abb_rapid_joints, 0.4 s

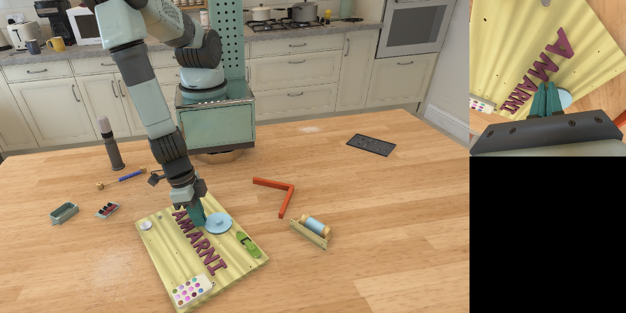R joints 29 54 16 123 -31 1 -63, 391 -84 36, 13 19 -97, -96 28 -7, 6. Camera 945 -31 575, -84 8 -54, 13 99 -7
MoveAbsJ [29.3,54.1,16.5,123.0,-30.9,1.0,-63.2], vmax, fine, tool0;
g_MoveTo 6.1;

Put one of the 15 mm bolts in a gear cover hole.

MoveAbsJ [29.3,54.5,16.4,122.9,-31.0,0.7,-63.3], vmax, fine, tool0;
g_MoveTo 0.0;
